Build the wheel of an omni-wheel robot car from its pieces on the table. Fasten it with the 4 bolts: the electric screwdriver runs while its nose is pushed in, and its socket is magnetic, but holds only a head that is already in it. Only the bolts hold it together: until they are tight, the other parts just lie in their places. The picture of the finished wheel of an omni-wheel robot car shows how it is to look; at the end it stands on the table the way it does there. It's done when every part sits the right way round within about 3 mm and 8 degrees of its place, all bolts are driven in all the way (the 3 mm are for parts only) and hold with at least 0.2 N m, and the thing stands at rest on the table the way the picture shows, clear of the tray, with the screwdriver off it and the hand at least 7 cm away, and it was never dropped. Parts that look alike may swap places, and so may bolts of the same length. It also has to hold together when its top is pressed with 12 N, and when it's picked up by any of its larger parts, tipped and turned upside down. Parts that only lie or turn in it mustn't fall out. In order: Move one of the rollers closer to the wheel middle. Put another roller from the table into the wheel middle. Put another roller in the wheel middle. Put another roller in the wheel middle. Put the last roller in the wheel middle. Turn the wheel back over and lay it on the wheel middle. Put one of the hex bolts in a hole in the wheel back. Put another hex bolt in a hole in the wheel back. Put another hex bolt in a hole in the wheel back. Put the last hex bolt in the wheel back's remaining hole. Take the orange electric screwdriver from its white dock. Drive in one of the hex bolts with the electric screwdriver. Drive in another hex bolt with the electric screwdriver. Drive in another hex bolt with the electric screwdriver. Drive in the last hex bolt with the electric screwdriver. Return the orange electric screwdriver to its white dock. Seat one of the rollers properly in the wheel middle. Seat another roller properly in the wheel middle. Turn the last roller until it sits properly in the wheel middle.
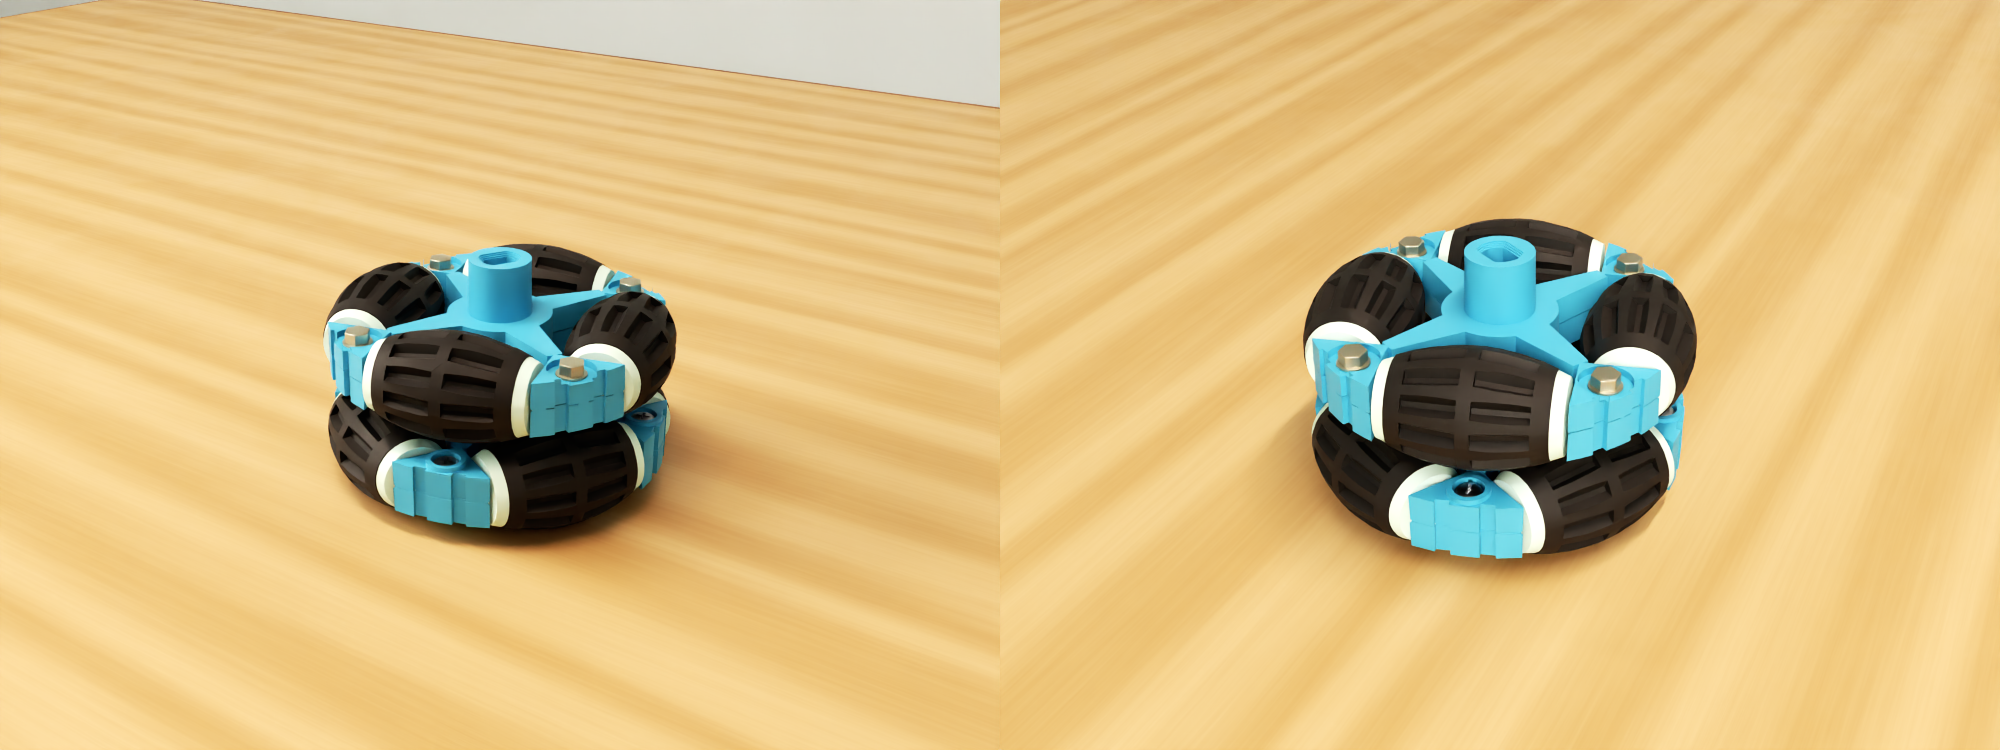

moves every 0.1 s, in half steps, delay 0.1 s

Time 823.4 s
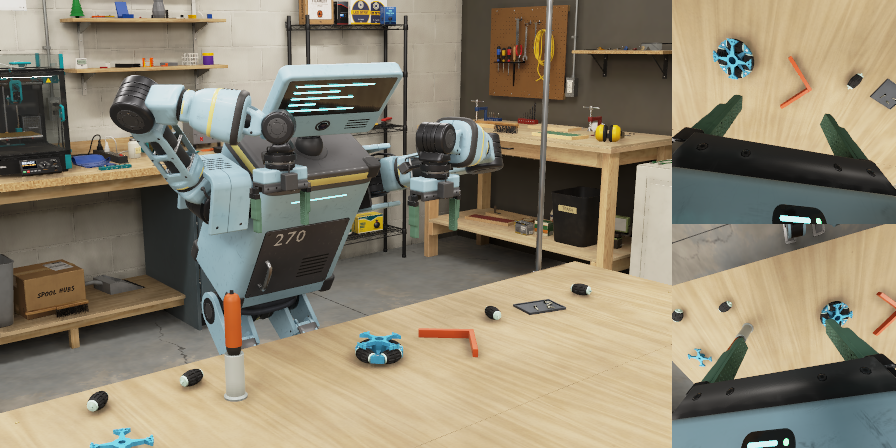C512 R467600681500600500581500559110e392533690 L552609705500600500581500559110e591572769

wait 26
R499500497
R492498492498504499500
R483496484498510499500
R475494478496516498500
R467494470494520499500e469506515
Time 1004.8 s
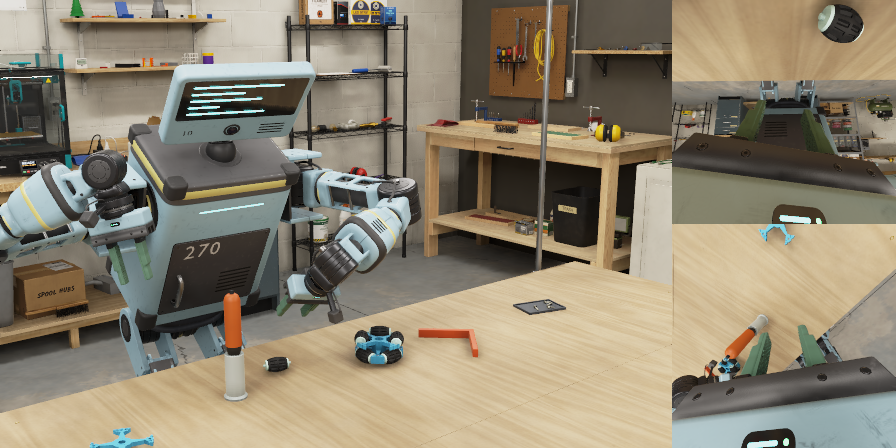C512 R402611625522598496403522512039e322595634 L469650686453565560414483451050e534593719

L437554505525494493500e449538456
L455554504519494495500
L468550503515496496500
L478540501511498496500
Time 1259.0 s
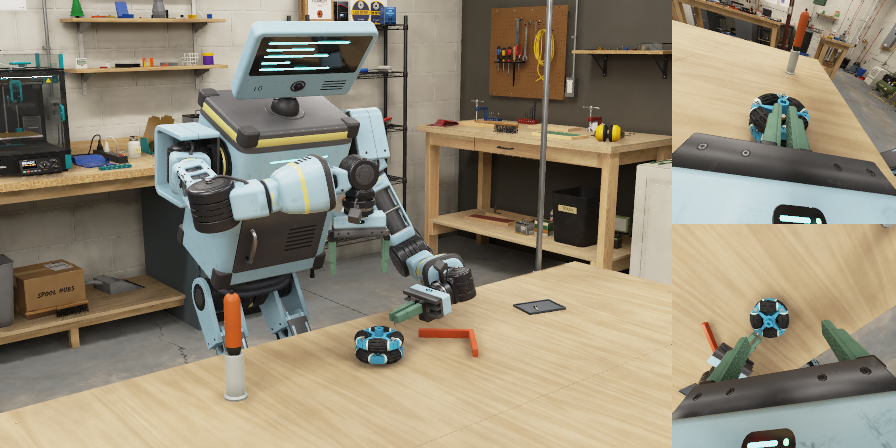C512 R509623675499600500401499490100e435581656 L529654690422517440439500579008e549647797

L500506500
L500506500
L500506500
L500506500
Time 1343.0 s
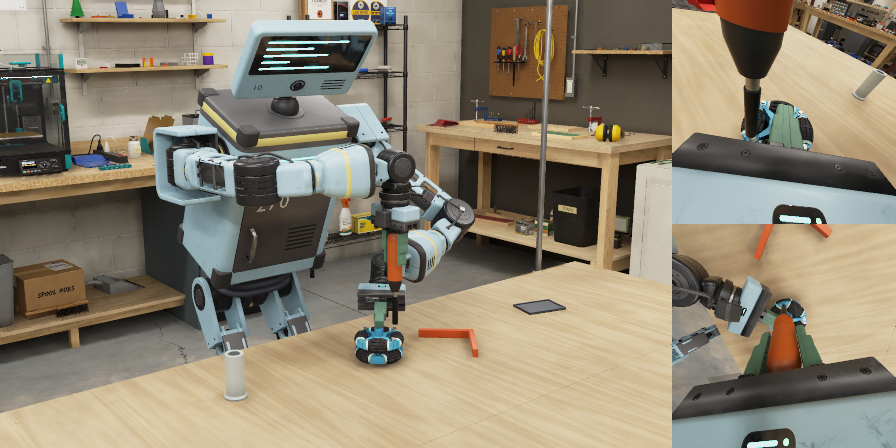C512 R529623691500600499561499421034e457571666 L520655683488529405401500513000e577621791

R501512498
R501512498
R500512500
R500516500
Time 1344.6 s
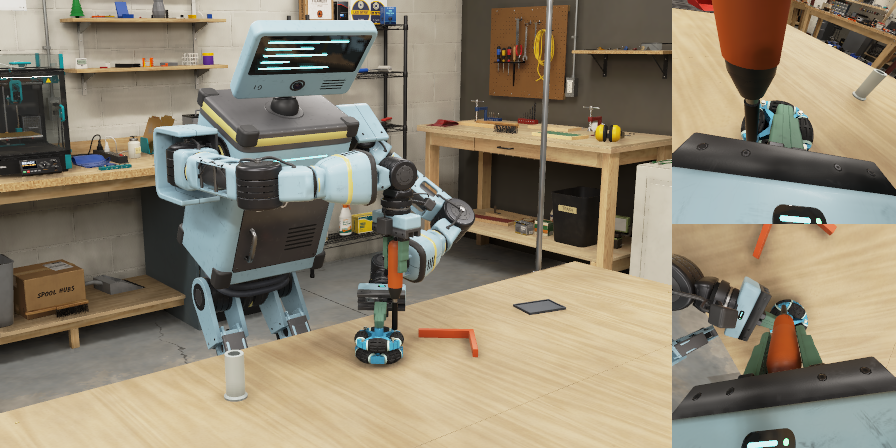C512 R529627691499600499561500421034e457573666 L520655683488529405401500513000e577621791

hold
hold
hold
hold
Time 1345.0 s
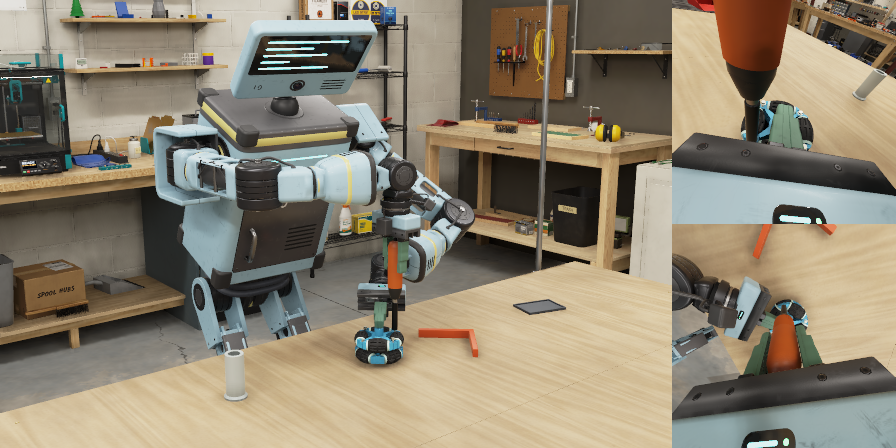C512 R529627691499600499561500421034e457574666 L520655683488529405401500513000e577621791

hold
R501516498
hold
hold
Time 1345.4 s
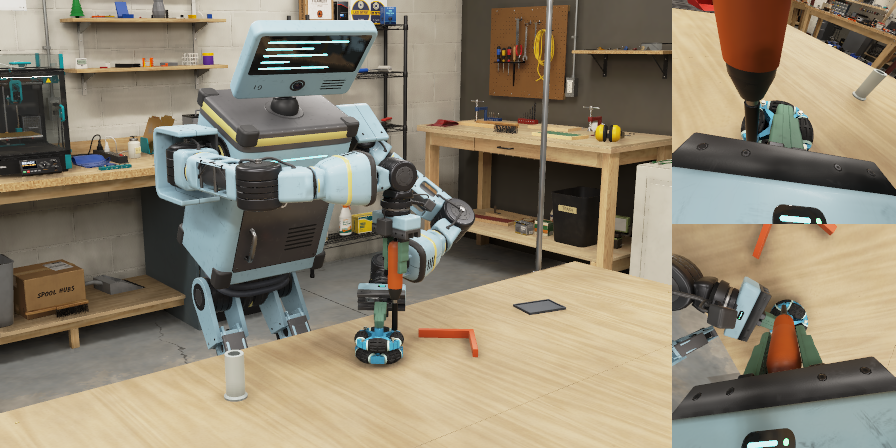C512 R529628691499600499561500421034e457574666 L520655683488529405401500513000e577621791

hold
hold
R501516498
hold
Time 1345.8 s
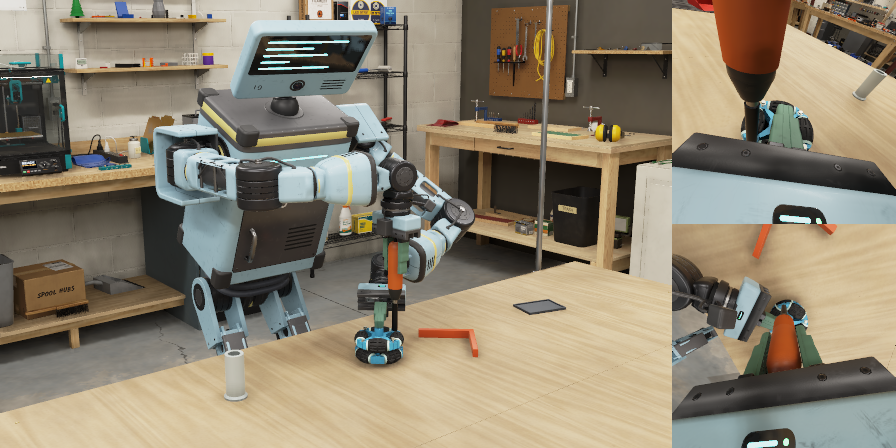C512 R529628691499600499561500421034e457574666 L520655683488529405401500513000e577621791

hold
hold
hold
R499516497
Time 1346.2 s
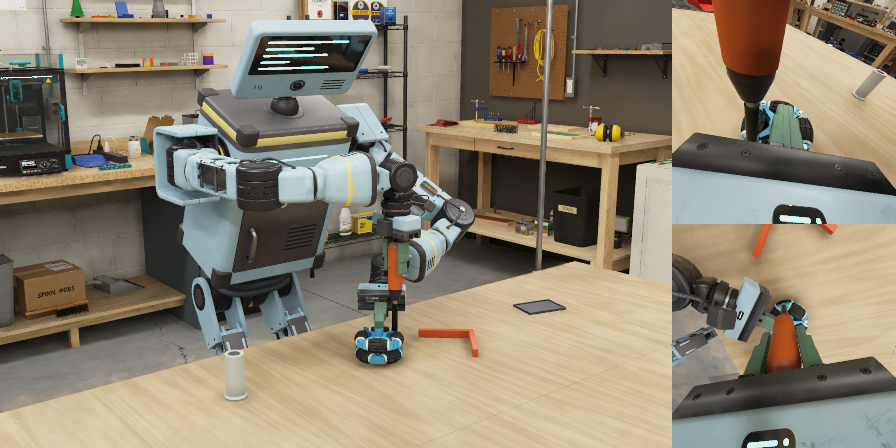C512 R529628691499600499561500421034e457574666 L520655683488529405401500513000e577621791

hold
hold
hold
R500516500
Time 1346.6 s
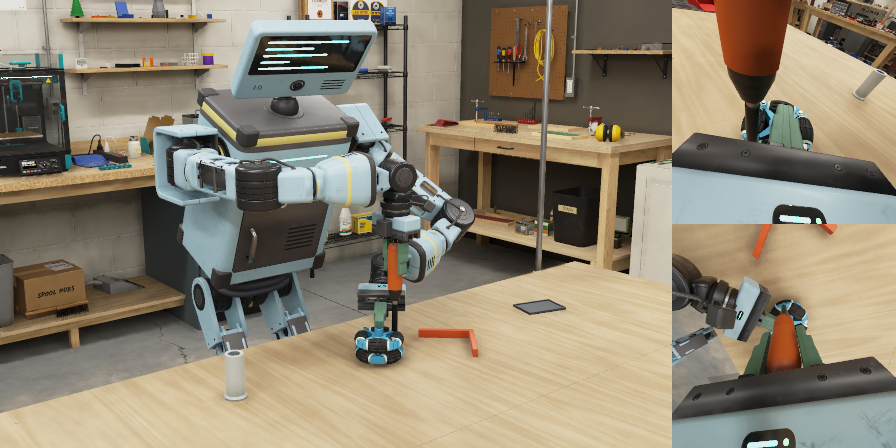C512 R529628691499600499562500421034e457574666 L520655683488529405401500513000e577621791

hold
hold
L500514500
R501516498
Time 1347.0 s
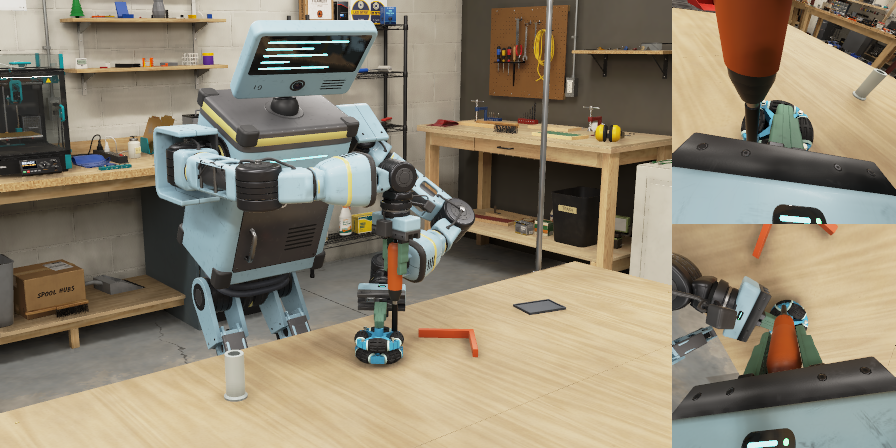C512 R529628691499600499562499421034e457574666 L520655683488529405401500513000e577621791

L500516500
hold
hold
hold
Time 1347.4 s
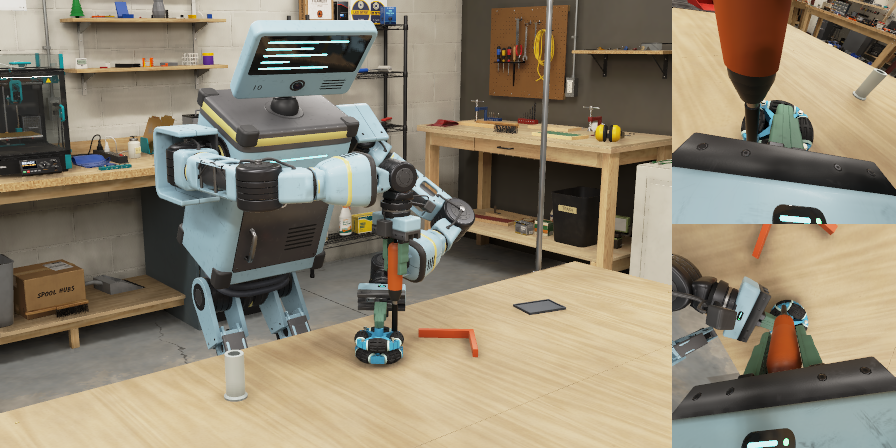C512 R529628691499600499561500421034e457574666 L520655683488529405401500513000e577621791

hold
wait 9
Re498538499
hold
hold
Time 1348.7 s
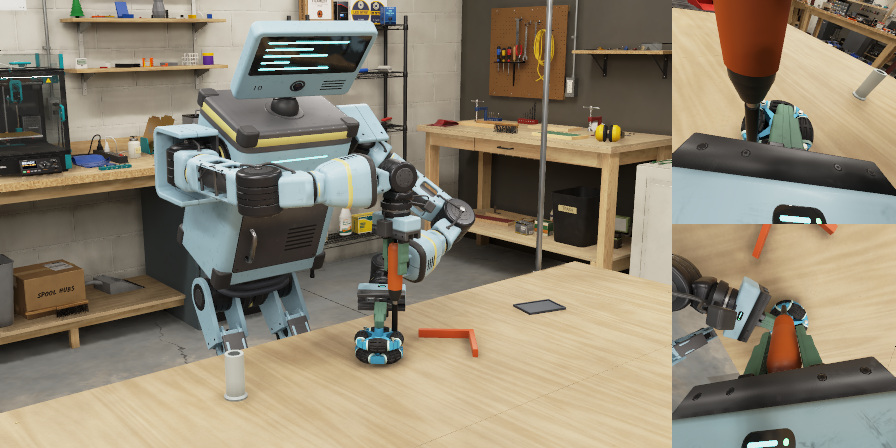C512 R529628691499600499561500421034e457577666 L520655683488529405401500513000e577621791

R501508498
R501490498
R501468498
R501446498
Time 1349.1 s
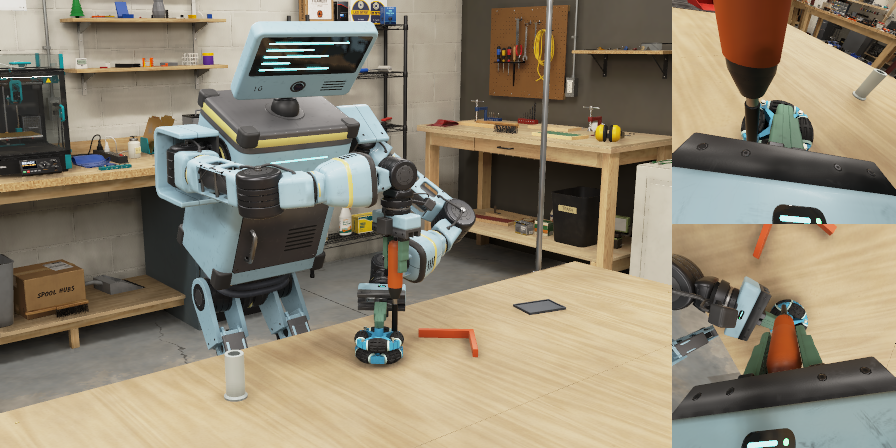C512 R529626691499600499561500421034e457577666 L520655683488529405401500513000e577622791

R496424498
R491414500
R477418503e484448493
R450438504e461446480
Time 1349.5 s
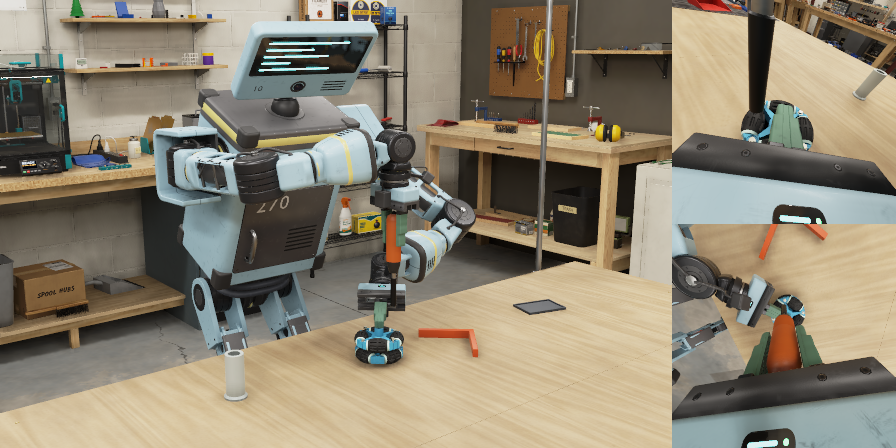C512 R527610692499600499561500421034e457569666 L520655683488529405401500513000e577621791

R434474506 L500518500
R436524507
R454558506502500501500
R476570500
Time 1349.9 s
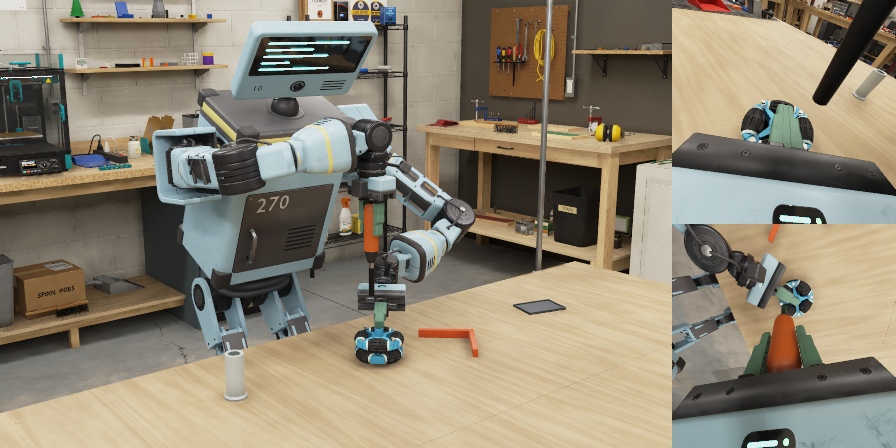C512 R514608693500600499561499421034e448564661 L520655683488529405401500513000e577621791

R491564500
R498552499 L500516500
R501536498
hold
